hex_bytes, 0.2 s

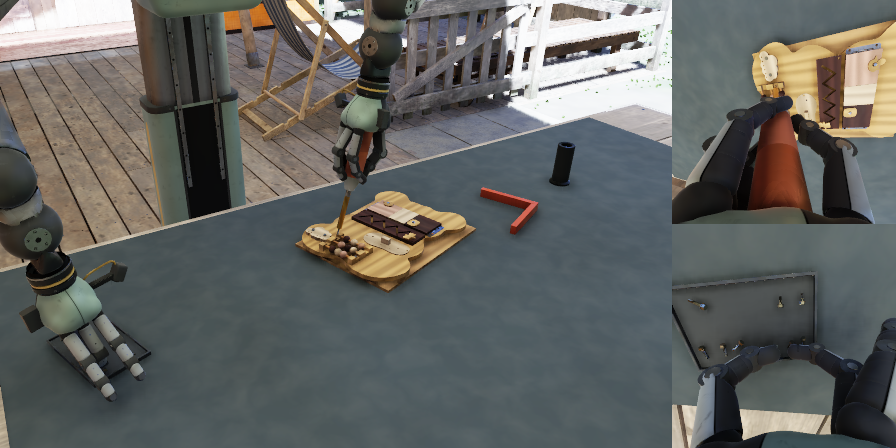R -368 629 687, 14 99 3, 73 -8 -68, 7, tips 0 -13 129, 23 102 129, 0 12 131, -23 102 129. L 39 483 1043, -17 98 -12, 83 21 52, 27, tips 0 15 144, 23 0 146, 0 -29 147, -23 -1 146. Base. Camera 644, 0 50 87, 100 0 0

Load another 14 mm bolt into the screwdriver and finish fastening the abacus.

800800800800800800F16800800800800800800800800800800800800800800800800800800E79800800800800800800800800800800800800800800800
